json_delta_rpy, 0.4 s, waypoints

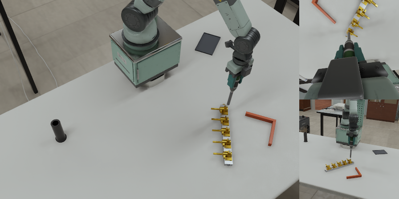R 411 146 224, 0 0 -100, 0 -100 0, 32. Camera 962 -648 1276, -50 35 -79, 57 82 0

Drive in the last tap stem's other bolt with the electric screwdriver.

{"arm": {"position": {"x": -8.5, "y": -0.2, "z": -11.0}, "grip": 0.23}}
